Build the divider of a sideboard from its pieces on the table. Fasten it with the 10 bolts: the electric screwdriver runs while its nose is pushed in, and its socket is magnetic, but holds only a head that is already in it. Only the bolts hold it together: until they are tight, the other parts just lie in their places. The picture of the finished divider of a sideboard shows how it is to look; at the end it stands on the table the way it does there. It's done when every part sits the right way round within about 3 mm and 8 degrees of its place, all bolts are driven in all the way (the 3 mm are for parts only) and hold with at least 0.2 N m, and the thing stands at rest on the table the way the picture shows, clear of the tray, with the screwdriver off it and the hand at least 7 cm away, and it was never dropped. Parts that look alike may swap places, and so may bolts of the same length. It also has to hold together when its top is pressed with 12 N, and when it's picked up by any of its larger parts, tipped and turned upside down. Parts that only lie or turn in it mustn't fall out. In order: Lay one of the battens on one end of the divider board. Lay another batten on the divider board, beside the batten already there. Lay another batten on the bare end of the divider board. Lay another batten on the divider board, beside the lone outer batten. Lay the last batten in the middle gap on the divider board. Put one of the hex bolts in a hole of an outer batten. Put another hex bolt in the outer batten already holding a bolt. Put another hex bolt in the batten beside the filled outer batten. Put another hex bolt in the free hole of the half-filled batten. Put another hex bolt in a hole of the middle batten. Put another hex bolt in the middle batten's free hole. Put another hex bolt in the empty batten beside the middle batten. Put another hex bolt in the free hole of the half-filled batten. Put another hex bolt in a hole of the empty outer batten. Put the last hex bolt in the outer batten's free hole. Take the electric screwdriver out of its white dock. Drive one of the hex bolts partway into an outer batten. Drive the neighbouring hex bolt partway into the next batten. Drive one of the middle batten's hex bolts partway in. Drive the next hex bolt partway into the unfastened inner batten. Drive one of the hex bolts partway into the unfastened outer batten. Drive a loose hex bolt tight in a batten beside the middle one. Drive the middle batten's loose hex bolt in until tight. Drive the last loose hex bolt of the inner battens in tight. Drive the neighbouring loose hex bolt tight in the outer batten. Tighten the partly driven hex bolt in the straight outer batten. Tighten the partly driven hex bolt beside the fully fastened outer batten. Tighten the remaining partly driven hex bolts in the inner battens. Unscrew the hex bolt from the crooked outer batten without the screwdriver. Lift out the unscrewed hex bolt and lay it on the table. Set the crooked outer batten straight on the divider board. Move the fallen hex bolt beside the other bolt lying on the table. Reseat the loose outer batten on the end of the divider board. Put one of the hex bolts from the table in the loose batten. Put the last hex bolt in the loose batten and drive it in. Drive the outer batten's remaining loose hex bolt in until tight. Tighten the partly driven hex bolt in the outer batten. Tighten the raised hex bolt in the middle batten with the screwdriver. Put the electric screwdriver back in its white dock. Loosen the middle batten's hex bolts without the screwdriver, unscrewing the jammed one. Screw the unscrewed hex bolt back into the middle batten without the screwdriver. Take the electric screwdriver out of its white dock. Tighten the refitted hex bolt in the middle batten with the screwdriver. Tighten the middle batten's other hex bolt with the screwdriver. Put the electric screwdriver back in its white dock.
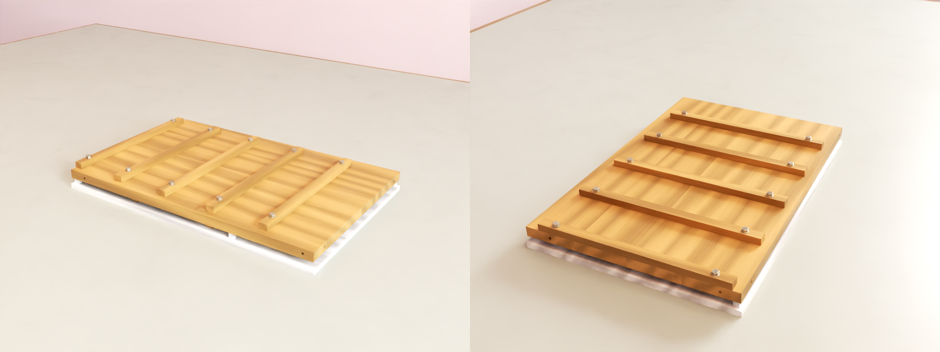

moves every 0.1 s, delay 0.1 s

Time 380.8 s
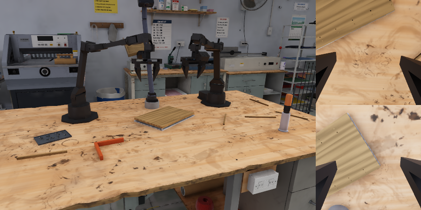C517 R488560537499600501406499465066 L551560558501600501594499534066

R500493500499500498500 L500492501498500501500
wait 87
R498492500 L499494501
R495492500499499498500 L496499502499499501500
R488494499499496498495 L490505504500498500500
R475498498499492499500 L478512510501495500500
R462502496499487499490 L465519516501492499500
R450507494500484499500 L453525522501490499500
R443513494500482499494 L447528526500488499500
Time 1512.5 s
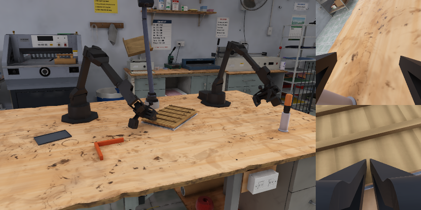C517 R502612540557562554567504426004 L639595550444545430460559570065

L456496508483530480500
L455499508482531482500
L456502508482531483500
L457502507481532484500
L458501506480532485500
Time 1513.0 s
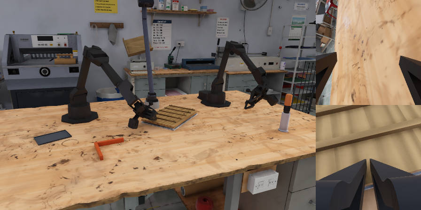C517 R502612540557562554567504426004 L622598553430548447508579561065

L458501505479533486500
L459501505478534487500
L459501505478534488500
L460501505477535489500
L459501505476535490500
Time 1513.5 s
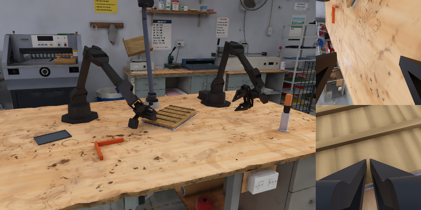C517 R502612540557562554567504426004 L605600556420550468545586523065

L459501505475536492500
L459500505475536493500
L460501505474536495500
L460501505474537496500
L460502505473537497500
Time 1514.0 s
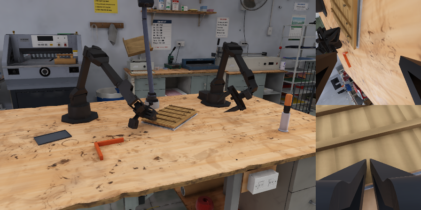C517 R502612540557562554567504426004 L588602559415552492552579468065

L459501505473538499500
L459501504473538500500
L459501504473538502500
L459501504473538503500
L459502504473538504500
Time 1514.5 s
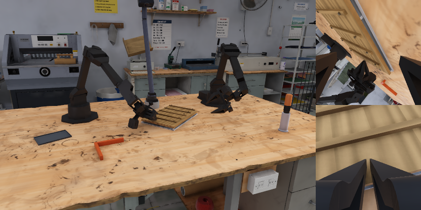C517 R502612540557562554567504426004 L572604562418555517521557421065

L460501504473538505500
L460501504473538506500
L460501503473538508500
L461501502475537509500
L463500502477534509500
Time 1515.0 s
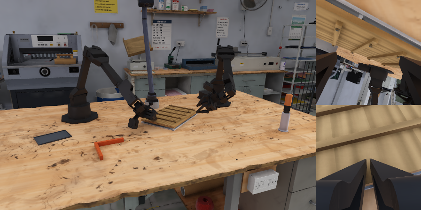C517 R502612540557562554567504426004 L557606564429559538470523407065

L470499501482527507500
L479498500487518505500
hold
L495496497496504502500
hold
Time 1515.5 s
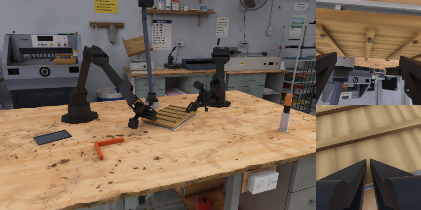C517 R502612540557562554567504426004 L547608566437562547442503419065

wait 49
L499494497
L498490496496501499500
L497486495493502495490
L495484495488503487500
L493481495482505479486
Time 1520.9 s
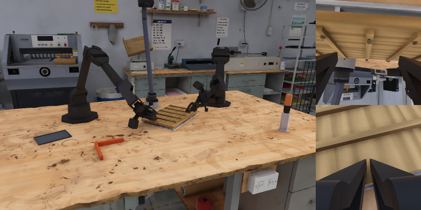C517 R502612540557562554567504426004 L547608565439563547441503419059

L491479495476506473500
L490479496473507470487
L491480496471506469500
L492480497470506471487
L492480496469505474500
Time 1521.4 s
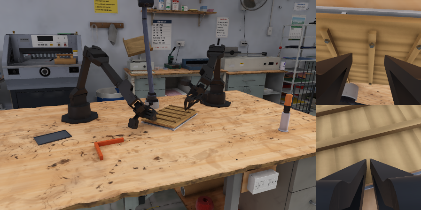C517 R502612540557562554567504426004 L545607566471590533438509422033

L491480495469505478494
L492485496474504484500
L494492496481504490500
L498502496489503495500
L500509497495501498500
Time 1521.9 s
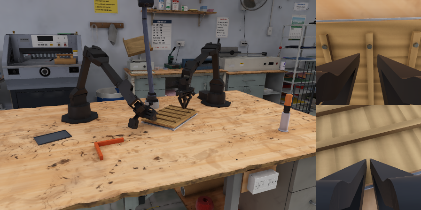C517 R502612540557562554567504426004 L542605566503600501435503424018

L500509497
L500507498499500500503
L499503499
L499500499499500500495
hold
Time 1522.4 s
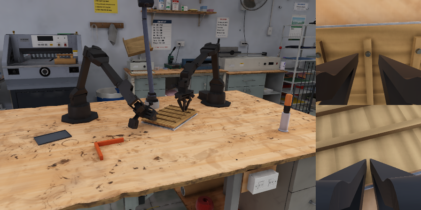C517 R502612540557562554567504426004 L542609565505600497435502424021

hold
hold
hold
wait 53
L498497499499502501500
L499498499500507501500
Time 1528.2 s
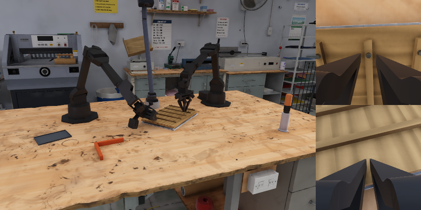C517 R502612540557562554567504426004 L542609565506600498435502424016

L499499499500513501503
L500500498500519500500
L501501498501523500496
L500502498501526500500
L500502499501526501500
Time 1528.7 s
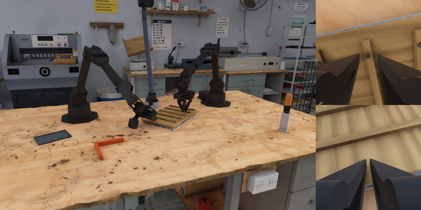C517 R502612540557562554567504426004 L542610565506600498419503442014

L499503499501523501500
L499503499500518501500
L500503498500513500500
L500503498500508500503
L500503498500506500500
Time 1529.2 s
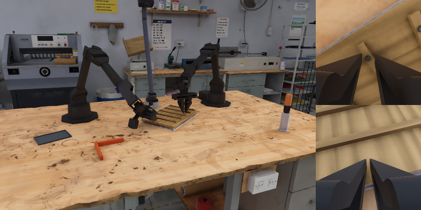C517 R502612540557562554567504426004 L542612565505600498406504467014

hold
L500500498499502501496
hold
hold
L500497498499500501506
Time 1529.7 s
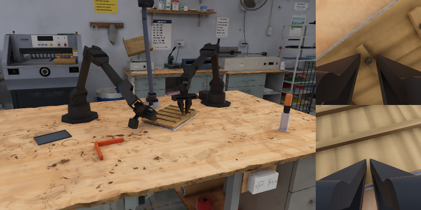C517 R502612540557562554567504426004 L542613565505600498404505472017

hold
hold
hold
hold
hold
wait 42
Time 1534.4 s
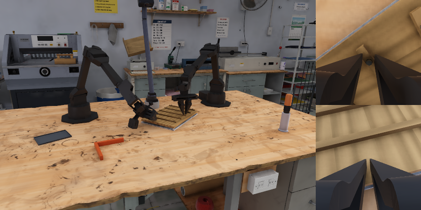C517 R502612540557562554567504426004 L543614565505600498404505472013

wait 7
L499496498499500501487
hold
hold
hold
hold
hold
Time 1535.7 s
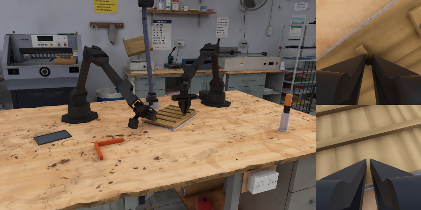C517 R502612540557562554567504426004 L542614565505600498404504472006

hold
hold
hold
hold
hold
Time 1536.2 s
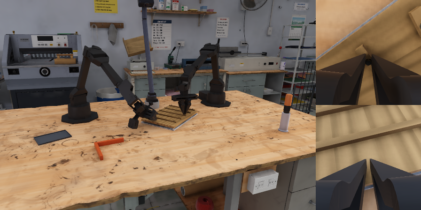C517 R502612540557562554567504426004 L542614565505600498404504472006

hold
hold
hold
L500495498499497501500
L500495498499494501500
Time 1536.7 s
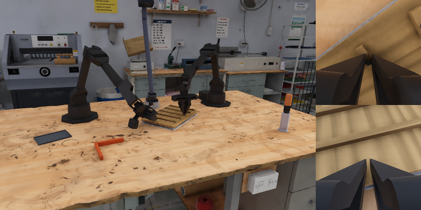C517 R502612540557562554567504426004 L542614565505600498404504472007

L500495498499490501500
L500495498498487501500
L500495498498487501500
L500495498498487501500
L500495498498487501500
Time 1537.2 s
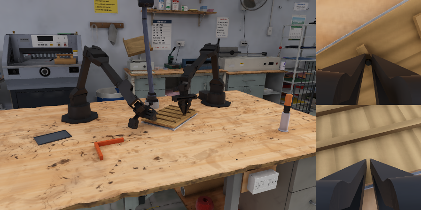C517 R502612540557562554567504426004 L542614565505600498408504461006

L500495498498487501500
L500495498499489501500
hold
hold
hold
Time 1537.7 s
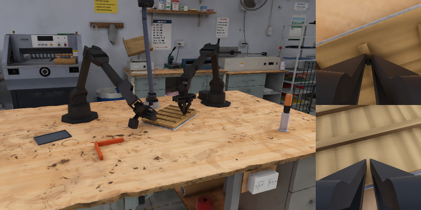C517 R502612540557562554567504426004 L542614565505600498415503448006

hold
hold
hold
L500495498499499501500
hold
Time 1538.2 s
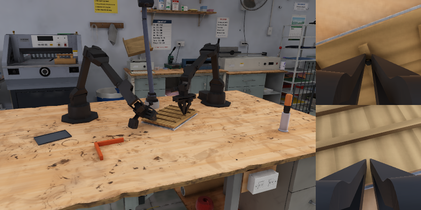C517 R502612540557562554567504426004 L542614565505600498415503447006

L500495498499497501500
L500495498499492501500
L500495498498487501500
L500495497498483501500
L500495497498482501500
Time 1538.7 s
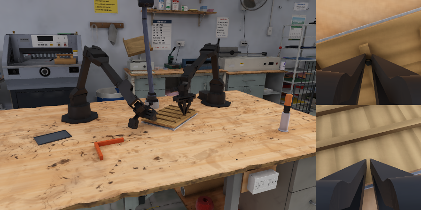C517 R502612540557562554567504426004 L542614565505600498419503442006

L500494497498481501500
L500494497498481502500
L500494497498481502500
L500494497498483502500
L500494497498488501500
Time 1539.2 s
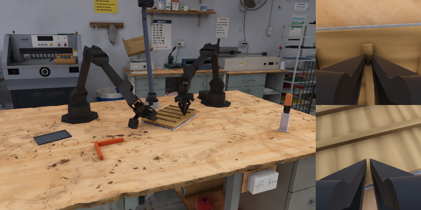C517 R502612540557562554567504426004 L542614565505600498438502422006

hold
L500494497499497501500
hold
hold
hold
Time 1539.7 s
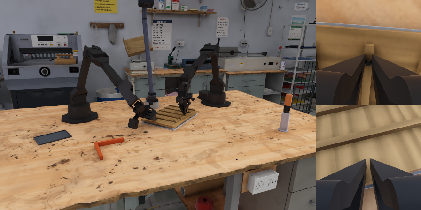C517 R502612540557562554567504426004 L542614565505600498444501417006

hold
hold
hold
hold
hold
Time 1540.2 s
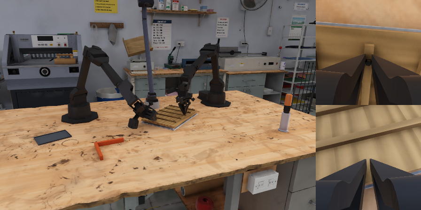C517 R502612540557562554567504426004 L542614565505600498444502417006

hold
hold
hold
hold
hold
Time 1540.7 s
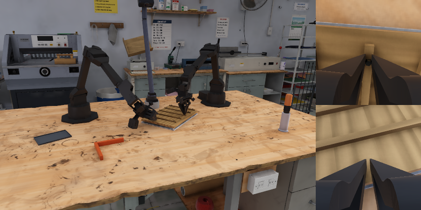C517 R502612540557562554567504426004 L542614565505600498444502417006

hold
hold
hold
L500494497
hold
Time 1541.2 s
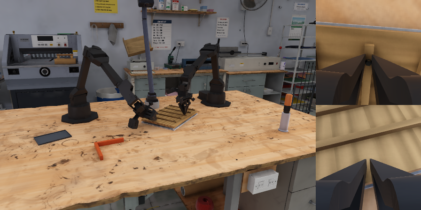C517 R502612540557562554567504426004 L542614566505600498444502417006

hold
hold
hold
hold
hold
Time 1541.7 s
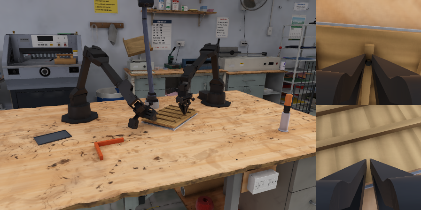C517 R502612540557562554567504426004 L543614566505600499444502417006

hold
hold
hold
hold
hold
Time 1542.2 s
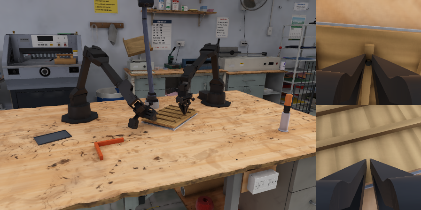C517 R502612540557562554567504426004 L543614566505600499444502417006

hold
hold
hold
hold
hold
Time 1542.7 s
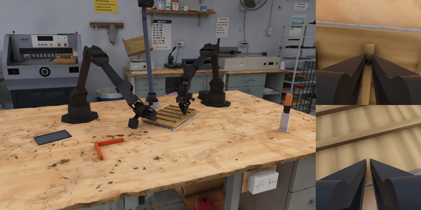C517 R502612540557562554567504426004 L543614566505600499444502417007

hold
hold
hold
hold
hold
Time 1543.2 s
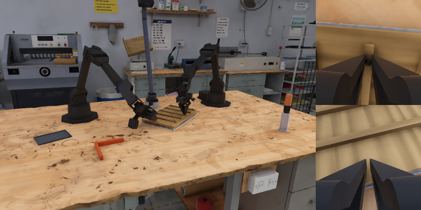C517 R502612540557562554567504426004 L543614566505600499444502417006

hold
hold
hold
hold
hold
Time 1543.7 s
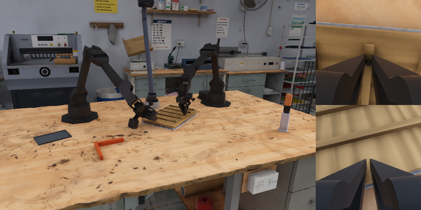C517 R502612540557562554567504426004 L543614566505600499444502417006

hold
hold
hold
hold
hold
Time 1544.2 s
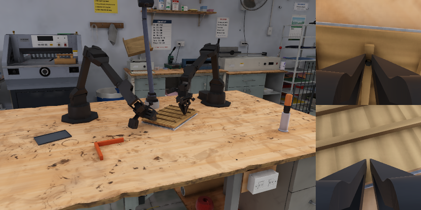C517 R502612540557562554567504426004 L543614566505600499444502417006

L499494497498499501514
L498493497498500502507
L497491497
L497491497498501502500
hold
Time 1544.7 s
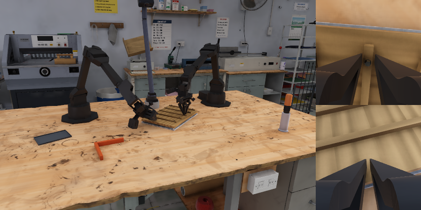C517 R502612540557562554567504426004 L543614565505600498444502417013

L497489496498504502500
L497486496497507503500
L496484495497513503500
L496483495497518502500
L496482495497522502500
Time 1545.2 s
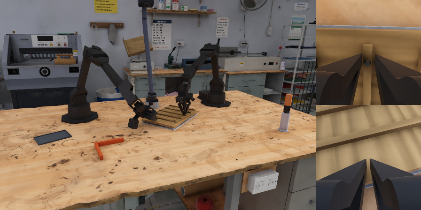C517 R502612540557562554567504426004 L543614565505600498438502422013

L495482495497523502500
L495481495497524502500
L495481495497524502500
L495481495497524502500
L495481495497524502500
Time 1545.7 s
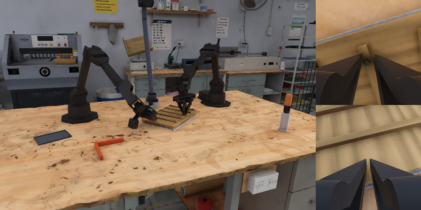C517 R502612540557562554567504426004 L543614565505600498416503446013

L495481495497520502500
L495482495497516502500
L496485496497510502500
L497488497498505502500
L497490498
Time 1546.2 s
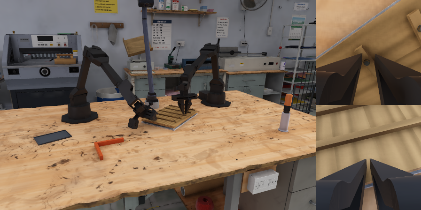C517 R502612540557562554567504426004 L543613565506600498404505471013

hold
hold
hold
hold
hold
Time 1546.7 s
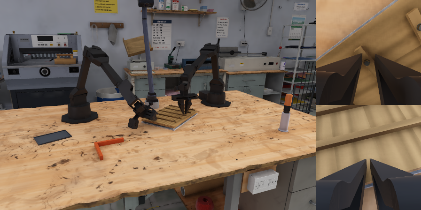C517 R502612540557562554567504426004 L542613565506600498404505472013

hold
hold
hold
hold
hold
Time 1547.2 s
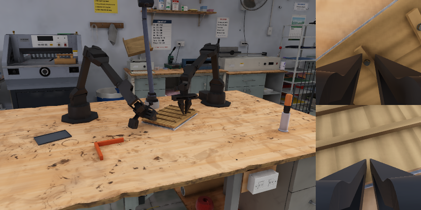C517 R502612540557562554567504426004 L542613565506600498404505472013

hold
hold
hold
hold
hold
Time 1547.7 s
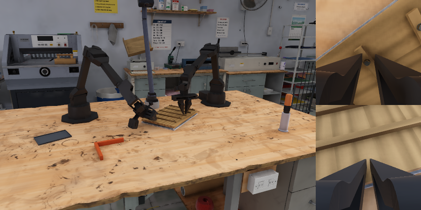C517 R502612540557562554567504426004 L542613565506600498404505472013

hold
hold
hold
hold
hold
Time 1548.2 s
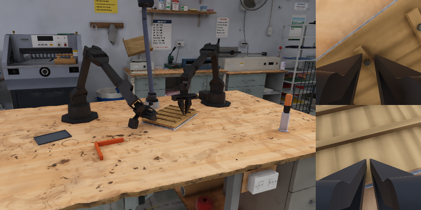C517 R502612540557562554567504426004 L543613565506600498404505472013

hold
hold
hold
hold
hold
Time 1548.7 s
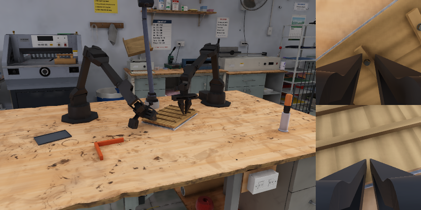C517 R502612540557562554567504426004 L543613565505600498404505472013

hold
hold
hold
hold
hold
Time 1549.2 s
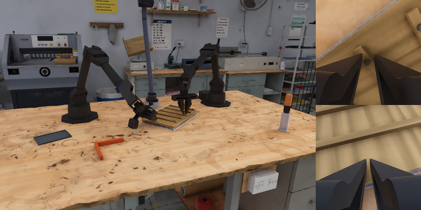C517 R502612540557562554567504426004 L543613565505600498404505472013

hold
hold
hold
hold
hold
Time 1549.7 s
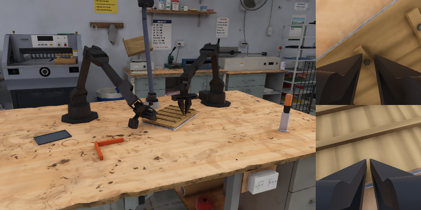C517 R502612540557562554567504426004 L543613565505600498404505472013

hold
hold
hold
hold
hold
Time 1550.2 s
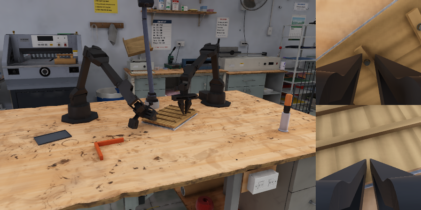C517 R502612540557562554567504426004 L543613565505600498404505472013

hold
hold
hold
hold
hold
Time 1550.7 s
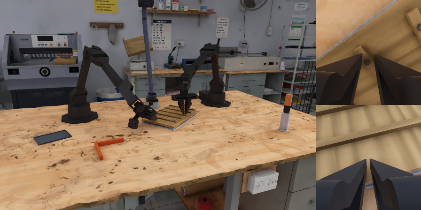C517 R502612540557562554567504426004 L543613565505600498404505472013

hold
hold
hold
hold
hold
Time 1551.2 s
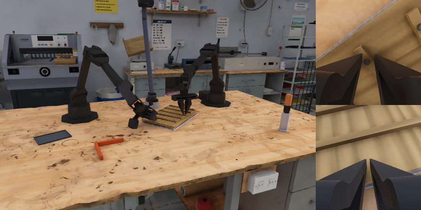C517 R502612540557562554567504426004 L543613565505600498404505472013

hold
L498489498
L498487498497500502500
L499486498
hold
